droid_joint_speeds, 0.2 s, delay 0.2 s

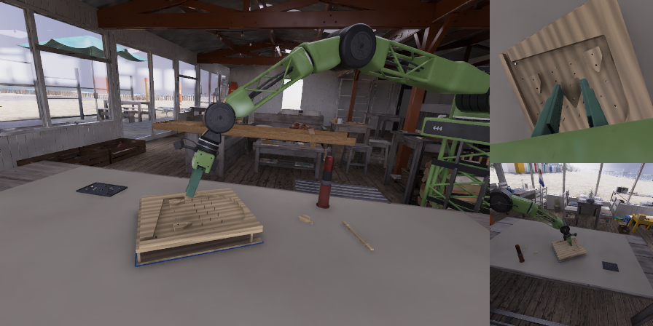R joints 9 78 47 9 35 -1, 1224 -159 91, 37 3 -93, -21 -97 -11, 31. Torso joints 816. Base. Camera 1377 505 379, -43 -86 -26, -90 43 5

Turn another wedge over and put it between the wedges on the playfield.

[-0.01, 0.11, -0.09, -0.09, -0.28, -0.16, 0.99, 0.000, 0.000, 0.000, 0.00]
